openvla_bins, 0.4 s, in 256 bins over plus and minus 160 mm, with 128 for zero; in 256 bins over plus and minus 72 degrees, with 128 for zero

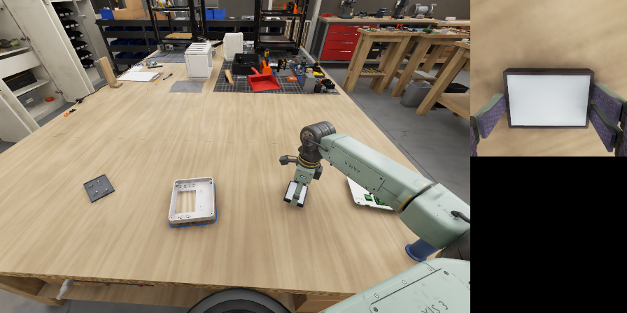R 223 127 681, -1 75 66, 44 -59 67, 93. Base. Camera 562, 0 -75 -66

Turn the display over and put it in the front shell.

128 123 123 128 128 128 177 128 128 128
